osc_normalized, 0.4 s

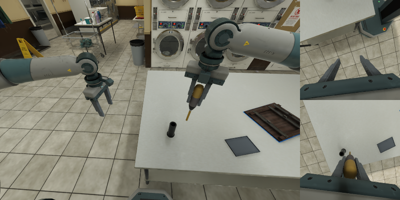R 493 -172 290, 0 0 -100, -40 -91 0, 35. L 528 268 176, 0 0 -100, -98 18 0, 80. Base. Camera 138 4 631, 72 4 -70, 5 -100 0

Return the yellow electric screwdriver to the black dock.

[-0.022, 0.290, -0.060, -0.005, -0.011, -0.088, 0.61, 0.001, 0.002, -0.001, 0.000, 0.000, 0.000, -0.25, 0.000, 0.000, 0.000]
